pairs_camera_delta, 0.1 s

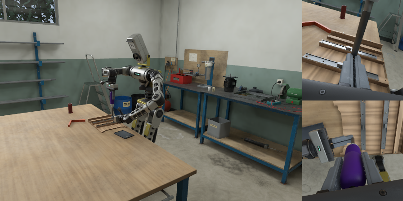R -332 -26 1815, -4 97 24, -72 -20 67, 33. L -329 144 1854, -70 -2 72, 71 -15 69, 2. Base. Camera 708, 3 -97 -25

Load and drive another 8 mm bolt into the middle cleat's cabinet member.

R: position x=+1 y=-1 z=+0 rotation rx=-0.2 ry=+0.1 rz=+0.0 grip=-10 | L: position x=+0 y=-2 z=+0 rotation rx=+0.3 ry=-0.1 rz=+0.4 grip=-2 | base forward=+0 left=+0 turn_left=+0.0
